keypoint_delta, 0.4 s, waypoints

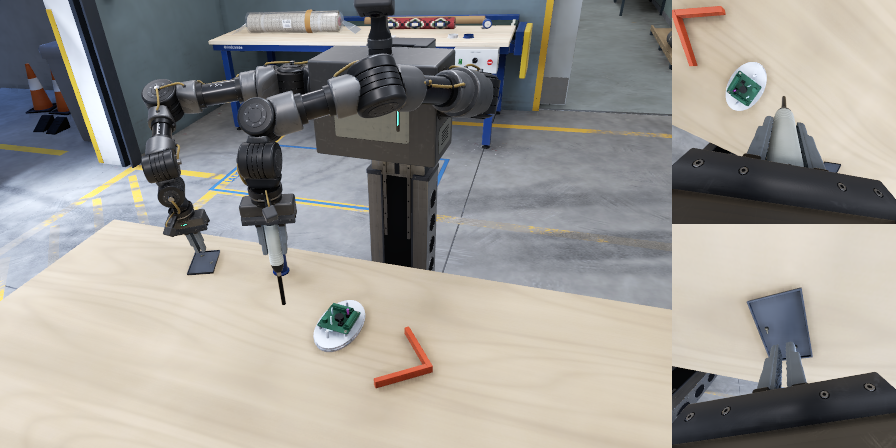R -467 815 1246, 14 99 10, -99 14 0, 8. L -179 608 910, 0 100 0, -100 0 1, 30. Base. Camera 865, -4 52 85, 100 7 0

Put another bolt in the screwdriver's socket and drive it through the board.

R493499511513498492513496526 L500499500511500500490500501 B500500500
